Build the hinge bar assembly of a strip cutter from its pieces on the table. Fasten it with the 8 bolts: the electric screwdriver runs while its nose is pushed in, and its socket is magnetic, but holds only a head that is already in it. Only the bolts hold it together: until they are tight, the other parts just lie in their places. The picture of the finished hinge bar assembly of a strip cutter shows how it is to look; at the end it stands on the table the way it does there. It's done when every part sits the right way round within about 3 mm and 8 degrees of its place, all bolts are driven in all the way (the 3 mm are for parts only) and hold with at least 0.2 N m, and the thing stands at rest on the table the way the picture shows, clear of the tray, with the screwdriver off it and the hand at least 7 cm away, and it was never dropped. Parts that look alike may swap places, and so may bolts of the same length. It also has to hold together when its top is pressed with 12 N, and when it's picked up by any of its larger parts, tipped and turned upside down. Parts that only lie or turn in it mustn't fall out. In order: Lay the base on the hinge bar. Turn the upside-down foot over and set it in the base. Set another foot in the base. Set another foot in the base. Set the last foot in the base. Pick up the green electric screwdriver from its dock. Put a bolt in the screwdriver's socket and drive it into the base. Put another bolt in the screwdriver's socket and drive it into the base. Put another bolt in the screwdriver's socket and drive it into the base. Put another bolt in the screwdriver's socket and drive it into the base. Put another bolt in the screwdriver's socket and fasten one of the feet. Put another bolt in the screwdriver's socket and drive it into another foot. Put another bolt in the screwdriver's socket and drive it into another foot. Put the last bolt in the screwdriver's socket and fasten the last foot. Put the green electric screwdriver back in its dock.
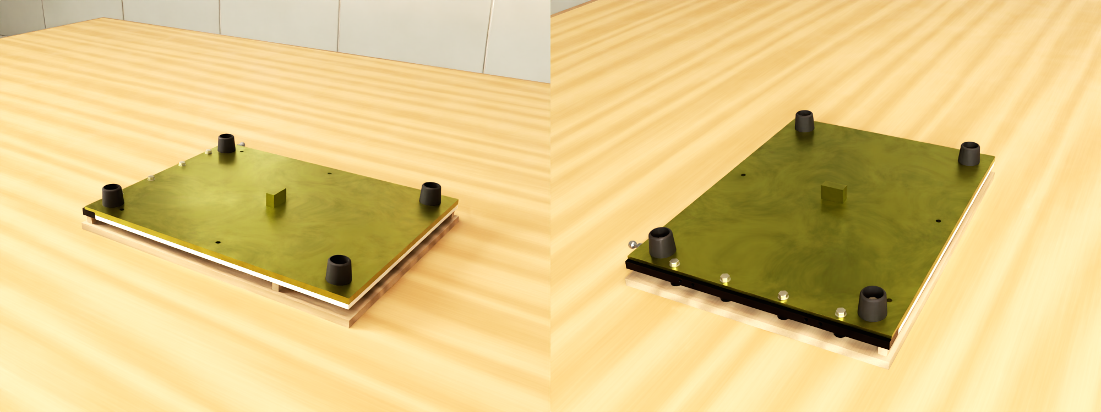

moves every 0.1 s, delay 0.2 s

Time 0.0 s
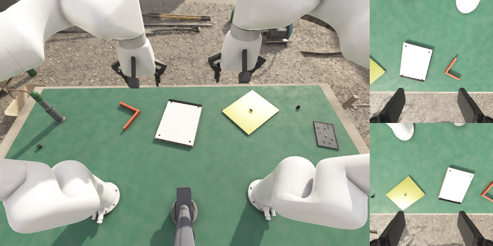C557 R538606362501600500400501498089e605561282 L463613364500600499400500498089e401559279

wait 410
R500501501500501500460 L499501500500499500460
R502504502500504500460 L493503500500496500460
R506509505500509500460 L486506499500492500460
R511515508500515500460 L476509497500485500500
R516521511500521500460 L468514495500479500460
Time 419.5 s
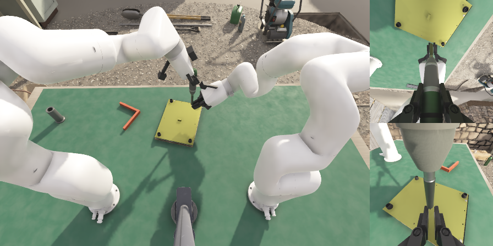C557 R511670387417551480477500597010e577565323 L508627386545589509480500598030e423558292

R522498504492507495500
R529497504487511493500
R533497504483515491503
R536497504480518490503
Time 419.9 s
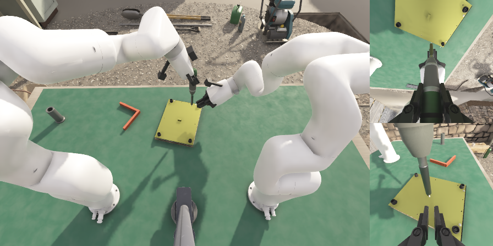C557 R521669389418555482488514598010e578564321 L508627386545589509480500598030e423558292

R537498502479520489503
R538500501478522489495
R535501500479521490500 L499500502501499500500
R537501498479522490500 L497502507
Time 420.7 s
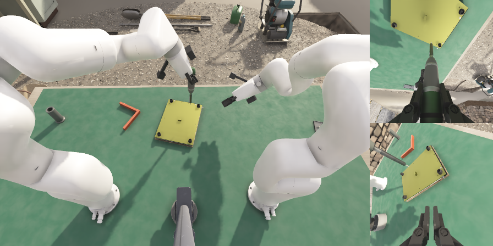C557 R552669388429570494554560559007e582560310 L506629392544589512476499597030e423558296

R538503497482525492500 L481521536500492500500
R540503497483525492500 L483522532501493500500
R539501497484526493500 L487522523500495500500
R540501497484527494500 L492520515500497499500
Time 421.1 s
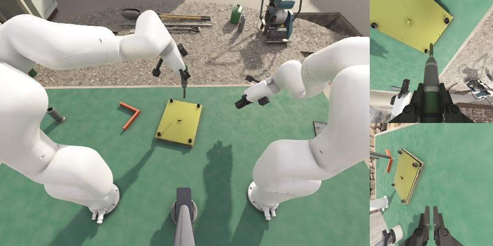C557 R569670387436577499576563516007e584559305 L498639407542589516465499594030e423560306

R538501497484527495500 L496516508
R541503497485529494500 L499513501500499500500
R539504496486528495500 L500507499
R538503496487528496500
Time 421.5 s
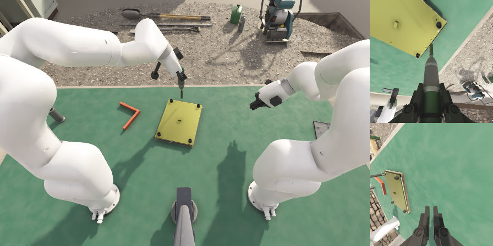C557 R586671386444583506578554469007e585558303 L495646411542589517462500593030e423562311

R537502497487529496500
R536502497488530496500
R536504497489529496500 L500499500
R538504497489530497500
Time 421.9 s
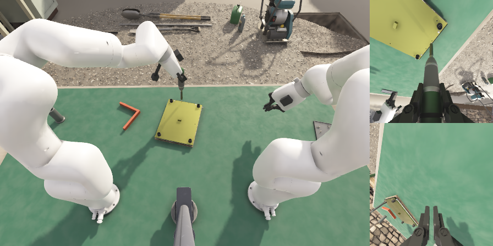C557 R602672384453587512558541429007e587558301 L496647411542589517462500593030e423562311

R536504497490530498500
R537502496491530498500
R538502496492531498500
R537501497493532499500
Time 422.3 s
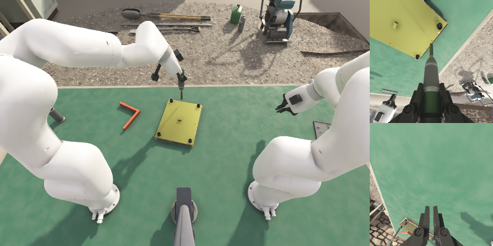C557 R618674383463591517520526406007e588559302 L495647411542589517462500593030e423562311

R536503496493531500500
R536503497494531500500
R537505497495532500500
R538503497496531500500
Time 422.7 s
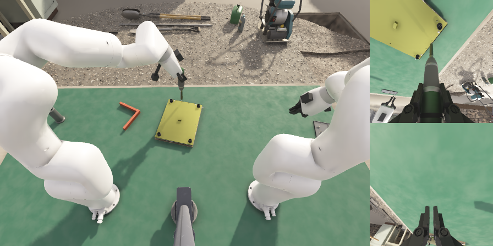C557 R635675381473593523474516405007e591559304 L496647411542589517462500593030e423562311

R539503495497532501500
R537503496498532501500
R536503495498531502500
R536502496499531502500
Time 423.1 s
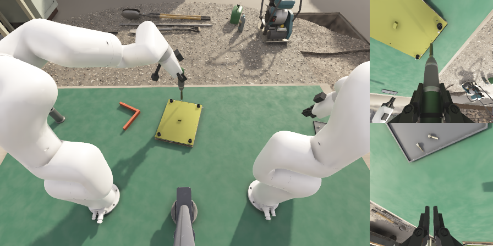C557 R651677380484594529432511427007e593560308 L495647411542589517462500593030e423562311

R538502496500532502500
R538503497501532503500
R538503496502531503500
R537504497502530504500
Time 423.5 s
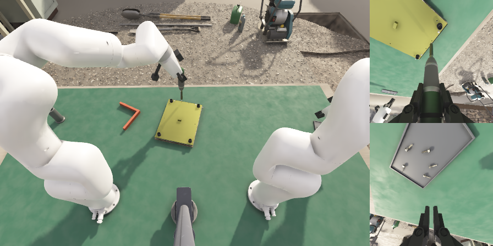C557 R668678378495594533406507467007e597563313 L495647411542589517462500593030e423562311

R533507497502527503500
R528511496502522502500e508510517
R518514498502516502500
R511515500502510501500
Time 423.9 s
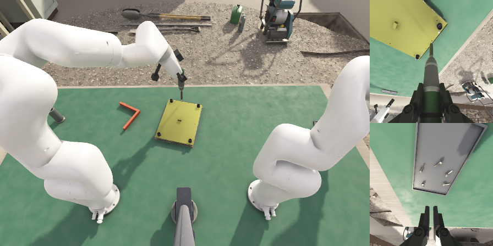C557 R682681376504593536400502507007e601567320 L496647411542589517462500593030e423562311

R505514500501504500500
R500512500
R499508500
hold
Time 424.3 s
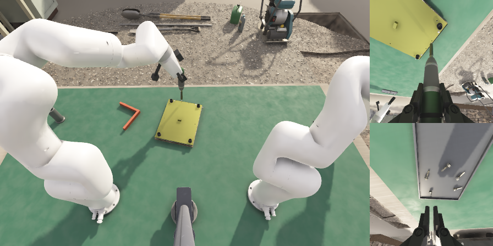C557 R685687376506593537401500516007e604570324 L496647411542589517462500593030e423562311

hold
hold
hold
hold
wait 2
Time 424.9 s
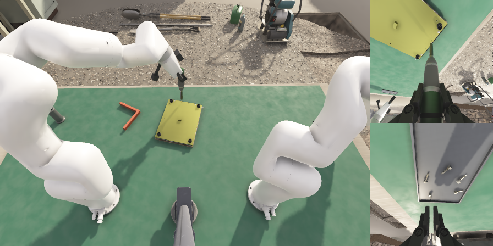C557 R685688376506593537401500516007e604570324 L495647411542589517462500593030e423562311

hold
hold
hold
hold
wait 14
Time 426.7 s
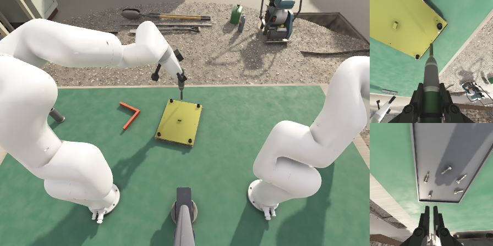C557 R685688376506593537401500516007e604570324 L496647411542589517462500593030e423562311

hold
hold
hold
hold
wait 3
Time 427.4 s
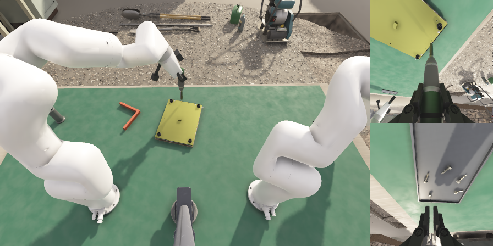C557 R685688376506593537401500516007e604570324 L496647411542589517462500593030e423562311

hold
hold
hold
hold
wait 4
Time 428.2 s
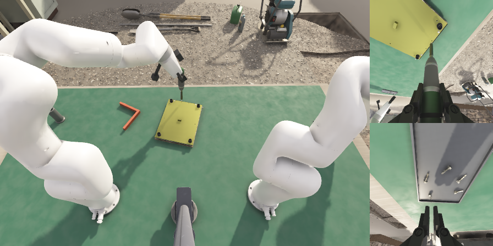C557 R685688376506593537401500516007e604570324 L496647411542589517462500593030e423562311

hold
hold
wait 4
R500502500500499500500 L499501500
R500505500500497500500 L499503501
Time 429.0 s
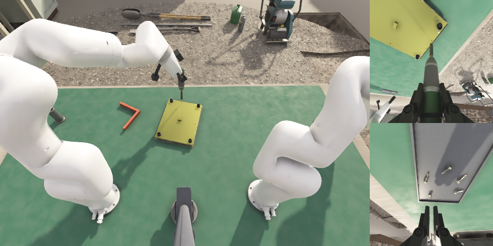C557 R685688376506593537401500516007e604570324 L496647411542589517462500593030e423562311

R500509500500495500500 L499505502
R501510501500493500500 L499504502
R500509501500495500500 L499503501
R501506500 L499503500
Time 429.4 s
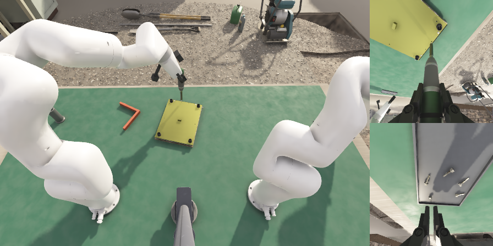C557 R685690376504593537401501510007e606572326 L495649412542589517462500593030e423562313

R500505500500499500500
R500503499 L500501500
R500502501
R501502500 L501501500
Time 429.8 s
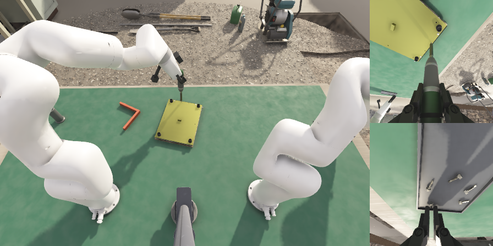C557 R685693376503593537400500507007e607573327 L495650412542589517462500593030e423562313

hold
hold
hold
hold
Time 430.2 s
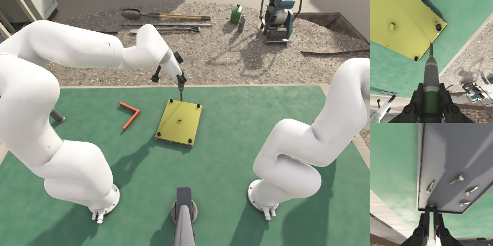C557 R685693377503593537400500507007e607573327 L495650412542589518462500593030e423563313

hold
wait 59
R500501500500500500495
L500500500
L500499500
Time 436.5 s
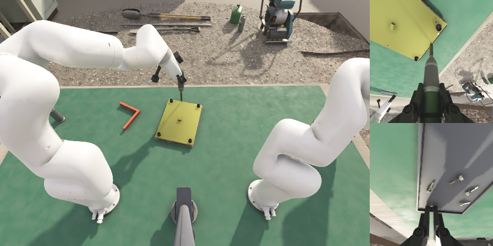C557 R685693377503593537400500507007e607573327 L495650412542589518462500593030e423562313

L500498499
L500497500
L500495501
hold
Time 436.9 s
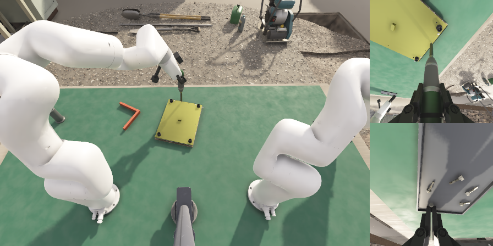C557 R685693376503593537400501507002e607573327 L495650411542589517462500593030e423562313

L500498501
L500500501
R500499500 L501501500
R500495500 L500501499
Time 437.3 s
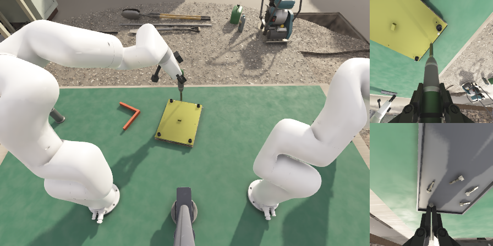C557 R685693376503593537400501507002e607573327 L495649412542589517462500593030e423562313

R500489500 L500501499
R500485500
R500485500 L500500500
R499485500
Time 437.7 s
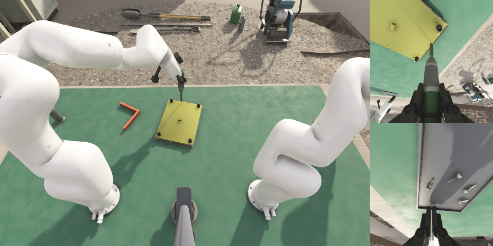C557 R685690377503593538400501507002e606571325 L495650411542589517462500593030e423562313

R499487501
R499491500
R500495501
hold
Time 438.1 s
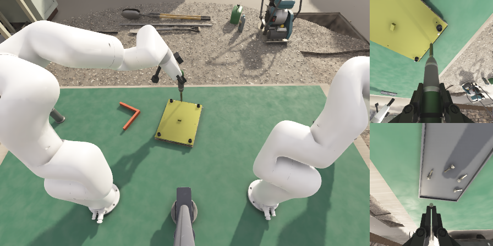C557 R685685376503593537400501507002e604569323 L495651411542589517462500593030e423563313

hold
R500500500
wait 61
L499500501
L499502501
L500504500
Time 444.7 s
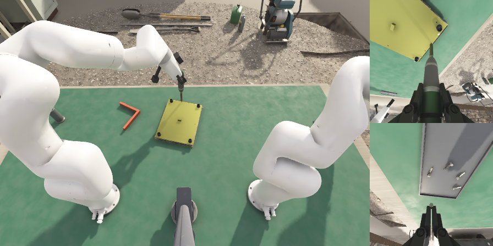C557 R685684377503593537400500507002e604569323 L495650411542589517462500593030e423563313

L500504499
L500503499
L500503499
L500504499
